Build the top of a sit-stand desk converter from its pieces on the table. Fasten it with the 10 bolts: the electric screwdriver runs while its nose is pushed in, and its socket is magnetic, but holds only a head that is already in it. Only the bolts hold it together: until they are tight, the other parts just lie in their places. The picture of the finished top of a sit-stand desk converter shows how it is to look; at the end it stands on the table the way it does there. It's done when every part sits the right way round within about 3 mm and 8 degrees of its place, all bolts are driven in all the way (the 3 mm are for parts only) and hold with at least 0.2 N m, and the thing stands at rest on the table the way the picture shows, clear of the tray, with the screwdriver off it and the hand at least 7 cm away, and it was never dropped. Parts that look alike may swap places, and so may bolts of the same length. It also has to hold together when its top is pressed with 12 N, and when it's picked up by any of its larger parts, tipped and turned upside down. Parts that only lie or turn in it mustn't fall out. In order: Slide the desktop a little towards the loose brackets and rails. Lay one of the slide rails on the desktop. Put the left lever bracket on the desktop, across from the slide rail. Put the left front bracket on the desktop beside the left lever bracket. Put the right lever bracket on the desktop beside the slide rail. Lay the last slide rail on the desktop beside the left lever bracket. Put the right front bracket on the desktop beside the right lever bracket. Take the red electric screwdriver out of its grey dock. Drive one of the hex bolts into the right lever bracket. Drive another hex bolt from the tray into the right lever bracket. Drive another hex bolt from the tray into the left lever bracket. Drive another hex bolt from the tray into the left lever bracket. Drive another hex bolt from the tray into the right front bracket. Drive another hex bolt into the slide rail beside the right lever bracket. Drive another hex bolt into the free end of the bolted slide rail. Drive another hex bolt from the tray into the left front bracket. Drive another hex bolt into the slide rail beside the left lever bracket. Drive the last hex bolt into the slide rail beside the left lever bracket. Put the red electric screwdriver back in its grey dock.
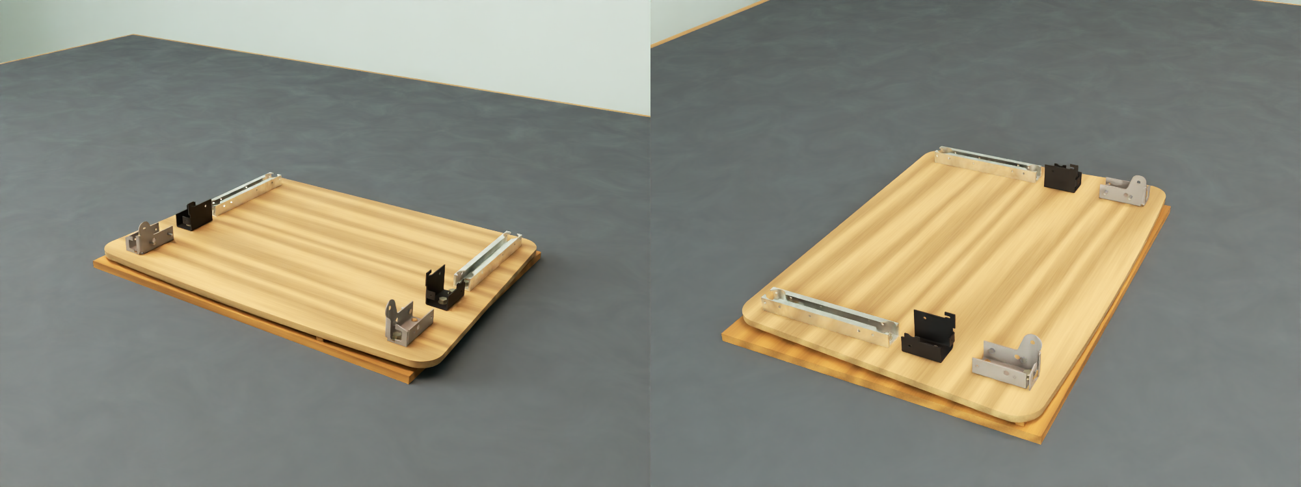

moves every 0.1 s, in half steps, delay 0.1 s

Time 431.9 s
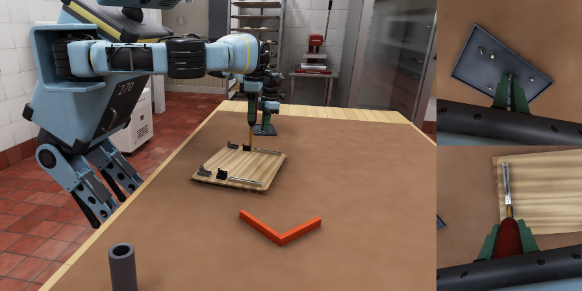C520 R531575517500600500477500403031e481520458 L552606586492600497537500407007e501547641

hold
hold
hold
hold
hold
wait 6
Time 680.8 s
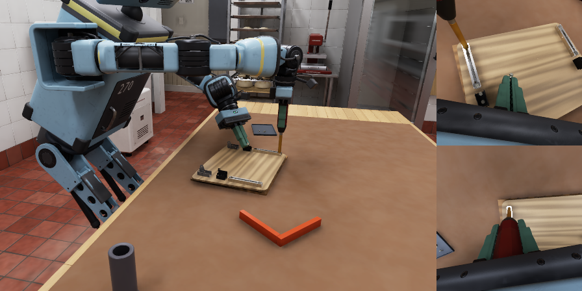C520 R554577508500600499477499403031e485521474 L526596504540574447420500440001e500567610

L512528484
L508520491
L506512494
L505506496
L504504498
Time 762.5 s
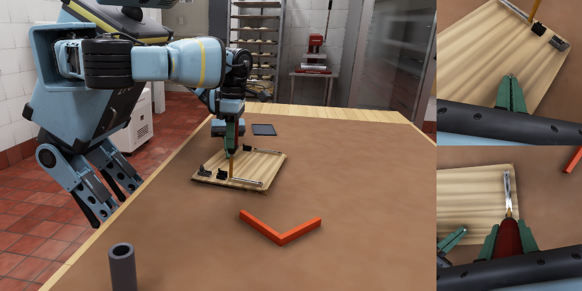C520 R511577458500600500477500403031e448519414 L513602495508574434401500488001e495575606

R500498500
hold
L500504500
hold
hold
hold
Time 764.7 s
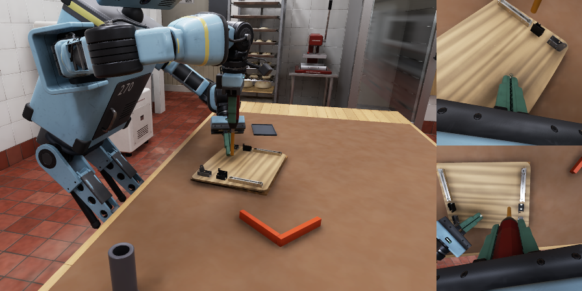C520 R512560472501599510489510401031e453514418 L512597498509574434401500488001e496573610

R509472608523474497500 L498460564498500499500
R509472608521474496500 L502466581
R507474607523474497500 L502478593497502501500
R506474605524476496500e539504543 L505480595
R503478598521476496500 L506482593497500501500
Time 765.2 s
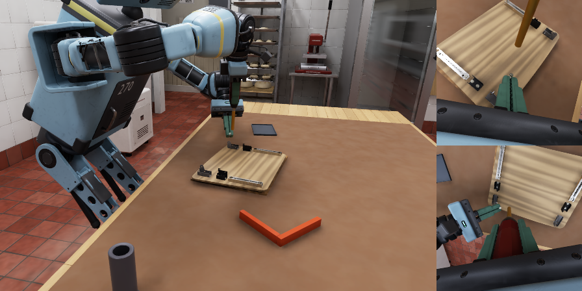C520 R514553498499596528512528405031e463514427 L512589517509573433401501488001e496570627

R502486581516480496500 L506484574497500501500
R500498561513486498500 L504488551497500501500
R500502538508492498500 L500488526
R501506517 L499494509
R500504507503498499500 L500496500
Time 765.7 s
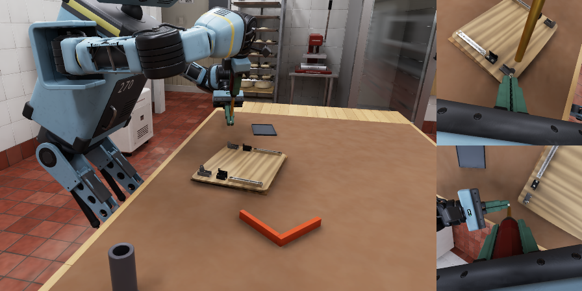C520 R515551518496591541527541413031e470516436 L513585534509572431401500488001e490564645

L500498500
hold
L500500500
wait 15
R500500500
R499506502
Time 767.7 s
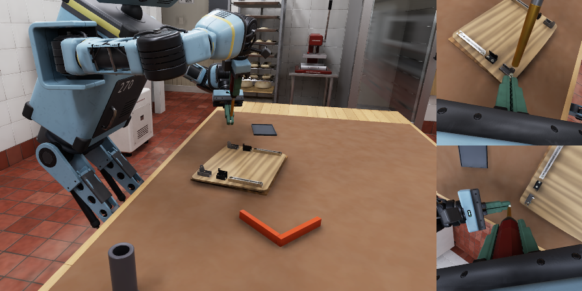C520 R515552519496591542528541413031e471517437 L513584534509572431401500488001e490564645

R500512504
R499516506
R499516506
R500514504
R500510504499502502500 L500498500
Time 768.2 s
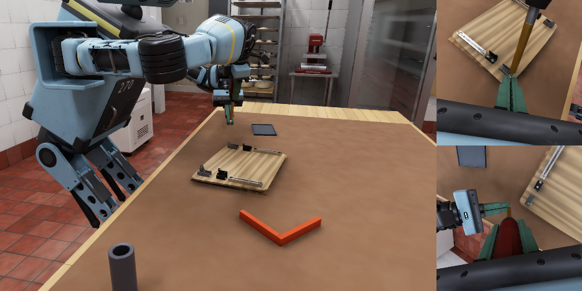C520 R515556521496591542528541413031e471519437 L513584534509572431401500488001e490564645

R500506504499504502500
R499504502500510504500
R499504502499518509500
R498502499499526513500
R497502501498530515500
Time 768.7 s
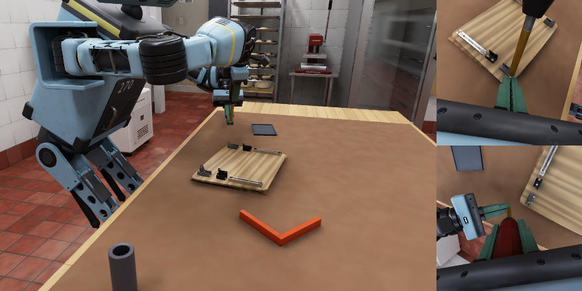C520 R515557521495591542517542411031e471519437 L513585534509572431401500488001e490564645

R499502502498532515500
R499502502498534515500
R499502502497534517500e500488500
R499500502497534517500
R499500502498534515500
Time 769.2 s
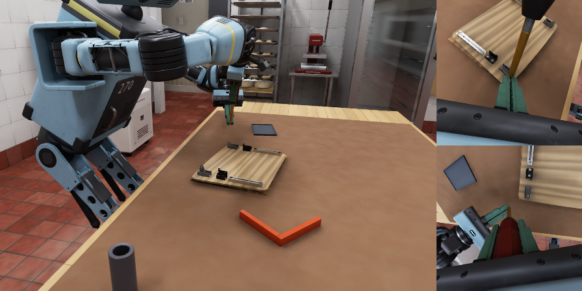C520 R515557521495591542481540410031e471518437 L513585534509572431401500488001e491564645

R500498500498532515500
R500500500500532516500
R500500500498534515500
R500500500498534515500
R500500500498534518500
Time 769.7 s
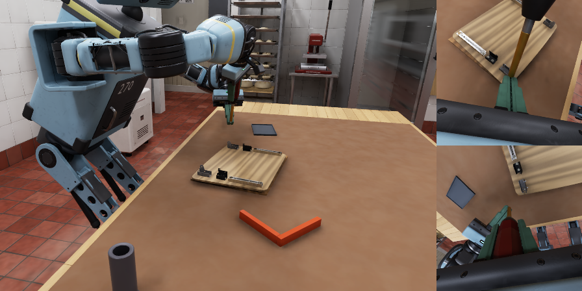C520 R515557521496591542445533423031e471516437 L513584534509572431401500488001e491564645

R500500500497534517500e499488502
R500500500498532515500
R500500500498526511500
R500502500500514507500
R500498500500498500500
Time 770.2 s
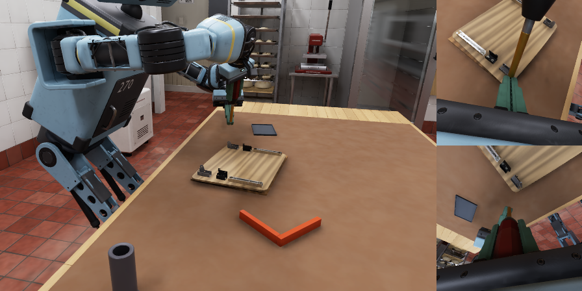C520 R515557522496591542425525439031e471514437 L513584534509572431401500488001e490564645

R500498500500484493500
R497498501500476488500
R498500499501480491500
R500500500501486494500
hold
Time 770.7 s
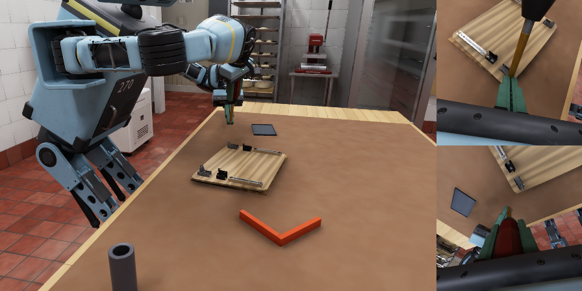C520 R515557521496591542436530429031e471515437 L513584534509572431401500488001e490564645

hold
hold
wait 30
L500500500500500500514
hold
hold
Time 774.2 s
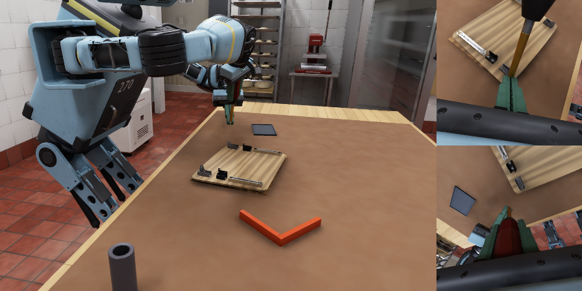C520 R515557522496591542437530428031e471516437 L513584534509572431401500488001e490564645

hold
hold
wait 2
R499496497
R500494496 L499498502
R503490488498498499500 L500494507
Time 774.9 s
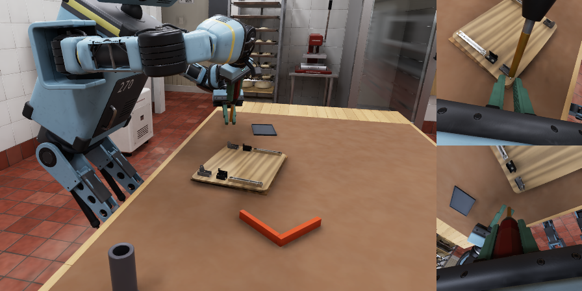C520 R515557521496591542437530428031e471515437 L513584534509572431401500488015e490564645

R503490476496496500500e494486491 L499486513
R508492456494494499500 L498478522e496488521
R514498436490490496500 L497472528
R522502415487486494500 L497470528
R523516401482482496500 L495482523
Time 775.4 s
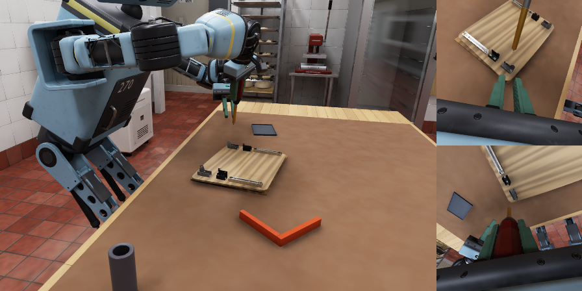C520 R517556510495593536443527422031e468512434 L513579540509572431401501488015e490561649

R527512395481482493500 L498486515
R525512394481482493500 L499494506
R524514392483482494500
R522514391483480494500
R523514394481482493500e483494482
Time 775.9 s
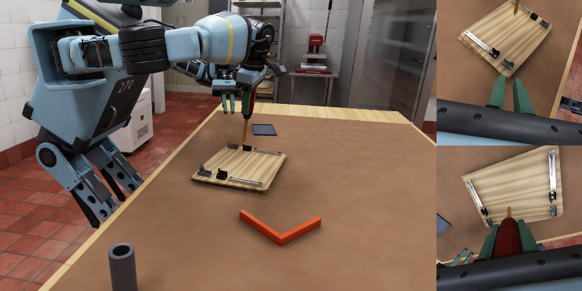C520 R524560480496598519459516410031e463514428 L512576542509572431401500488015e489559652

R525514398481482493500
R523514404483482494500
R519520411484484495500
R516520432489488495500
R511522455492492498500
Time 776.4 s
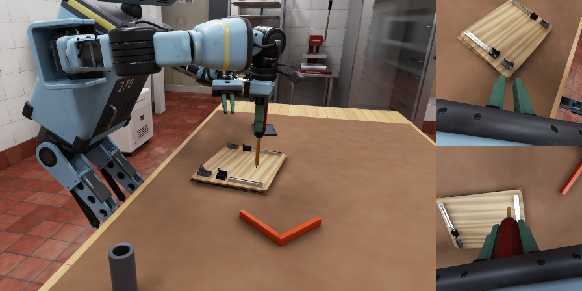C520 R530566453499600502475502403031e459515423 L513576542509572431401500488015e488558652

R508522479
R504516493497500498500e500500500
R500508500498500499500
hold
hold
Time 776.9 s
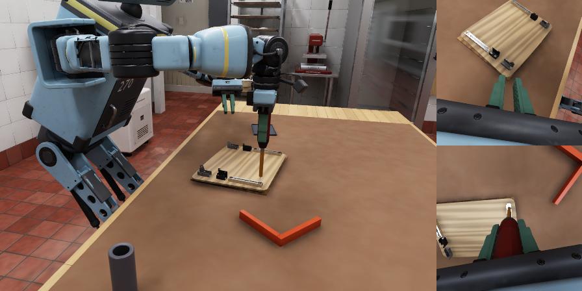C520 R531569450500600500477500403031e459515423 L513576542509572431401500488015e488558652

hold
hold
hold
hold
hold
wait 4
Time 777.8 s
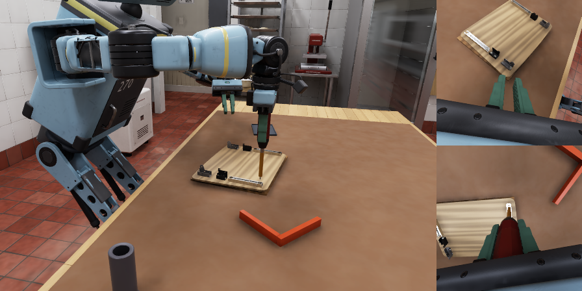C520 R531569450500600500477500403031e459515423 L513576542509572431401500488015e488558652

hold
hold
hold
hold
hold
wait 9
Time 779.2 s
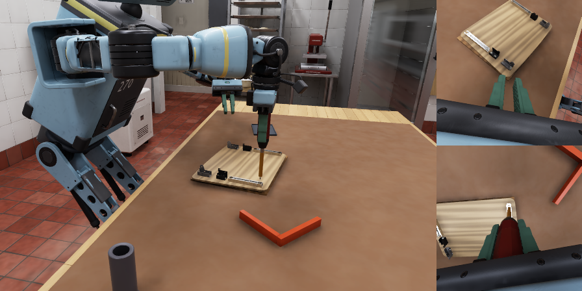C520 R531569450500600500477500403031e459515423 L513576542509572431401500488015e488558652

hold
hold
hold
hold
hold
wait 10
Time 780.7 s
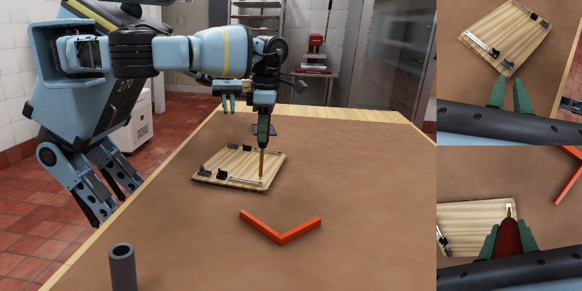C520 R531569450500600500477500403031e459515423 L513576542509572431401500488015e488558652

hold
hold
hold
hold
hold
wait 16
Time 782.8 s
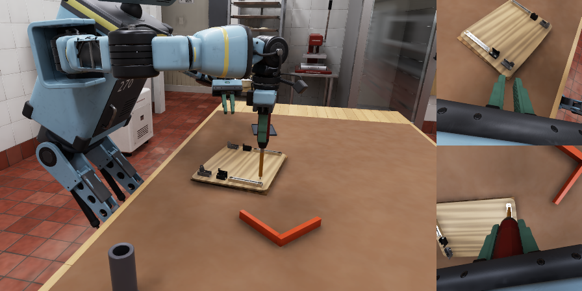C520 R531569450500600500477500403031e459515423 L513576542509572431401500488015e488558652

hold
hold
hold
hold
hold
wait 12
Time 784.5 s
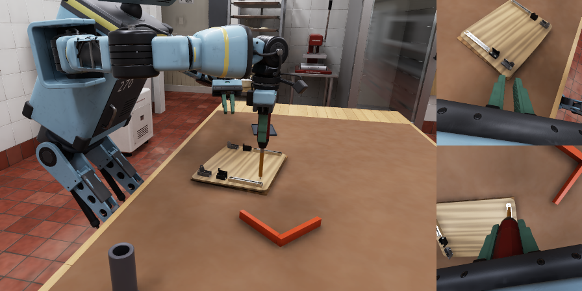C520 R531569450500600500477500403031e459515423 L513576542509572431401500488015e488558652

hold
hold
hold
hold
hold
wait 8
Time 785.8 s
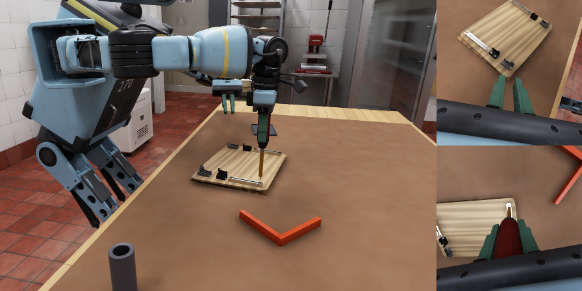C520 R531569450500600500477500403031e459515423 L513576542509572431401500488015e488558652

hold
hold
hold
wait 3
R502502501
R502508501
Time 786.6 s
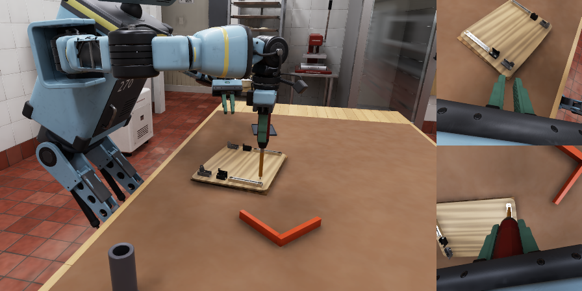C520 R531569450500600500477500403031e459515423 L513576542509572431401500488015e488558652

R500516500
R500520500
R500518500
R500514500
R500510500
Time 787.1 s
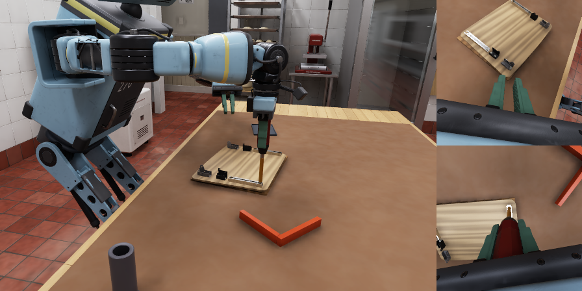C520 R531574450500600500477500403031e459518423 L513576542509572431401500488015e488558652

hold
hold
hold
R498504499
hold
hold
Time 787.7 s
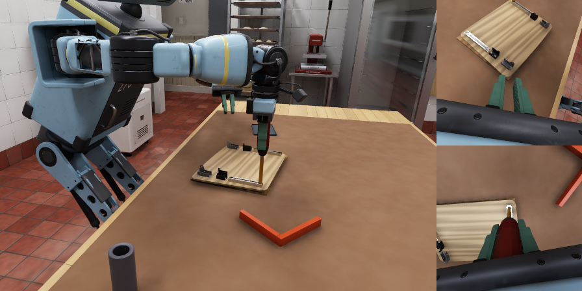C520 R531575450500600500477500403031e459518423 L512576542509572431401500488015e488558652

R500504500
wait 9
R498502499
R498500499
R498498499
R499496502
R499498502
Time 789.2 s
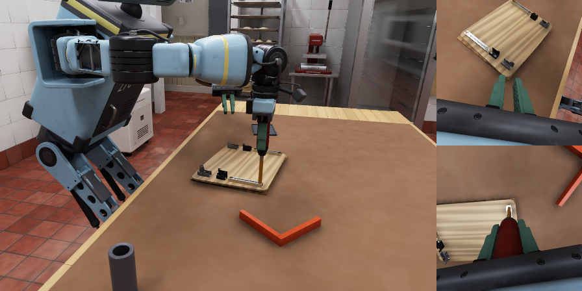C520 R531575450500600500477500403031e459518423 L513576542509572431401500488015e488558652

hold
R500500500
R500502500
hold
R500500500
hold
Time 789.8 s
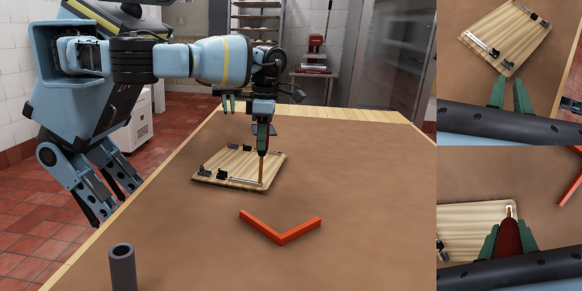C520 R531575450500600500477500403031e459518422 L513576542509572431401500488015e488558652

hold
hold
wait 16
R499500502 L501500498500500500484
L502502489500498500500
R500502500 L502506473500494500500
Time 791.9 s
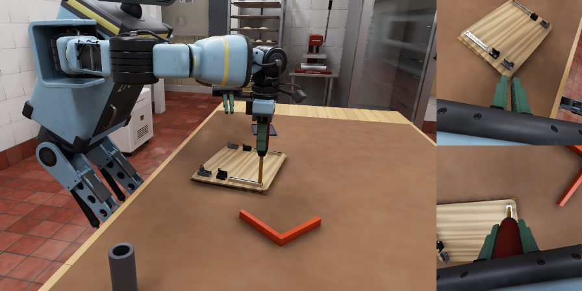C520 R531575450500600500477500403031e459518423 L513576542509572431401500488001e488558652

R500506500 L504512451500488500500
R500508500 L504516432500482500500
R499510502 L507518415502476501500
R500514500 L511522406502474501500
R500514500 L511524401503472499500
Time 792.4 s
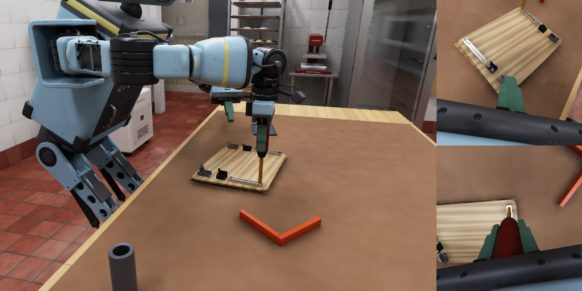C520 R531576450500600499477499403031e459519423 L514580525519572434404500472000e493565636

L511524401503472499500
L509524400502472501500
L508526399502472501500
L508530406503476499500
L511532417501480498500e489504411
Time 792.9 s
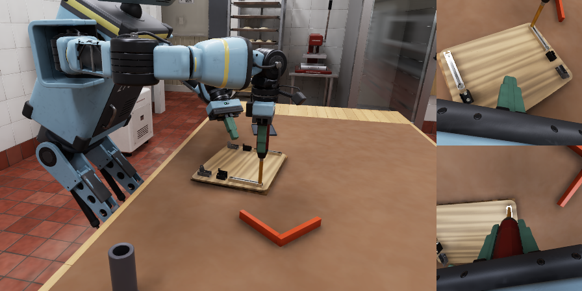C520 R531577450500600499477499403031e459519423 L517587497534574442414500449000e495572605

R499512502 L514538436500484500500
L515542453500490500500
R500510500 L515542467
L514538478500498500500
L511528486
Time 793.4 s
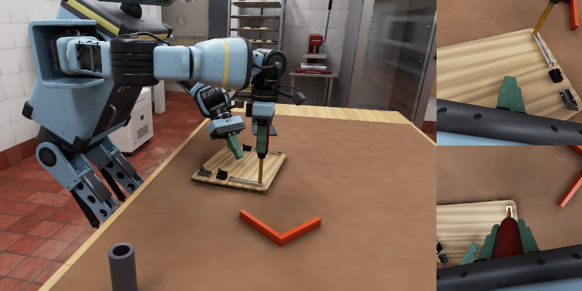C520 R531577450500600499477499403031e459519423 L520599483540574447420500440000e491574587

L508520491
L505512496
R500512500 L503506499
hold
hold
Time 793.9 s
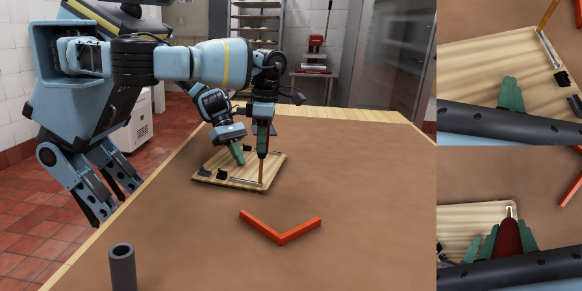C520 R531577450500600499477499403031e459519423 L521602481540574447420500440000e490574586

hold
R499510502
hold
R500510500
hold
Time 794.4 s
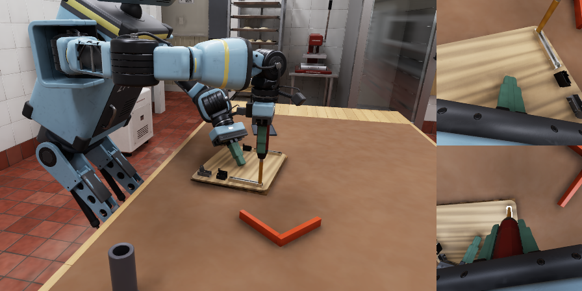C520 R531577450500600499477499403031e459519423 L521602481540574447420500440000e490575586

hold
hold
hold
hold
hold
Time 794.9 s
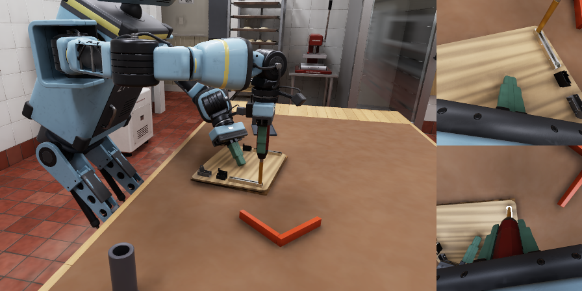C520 R531577450500600499477499403031e459520423 L521602481540574447420500440000e490575586

hold
hold
hold
hold
hold
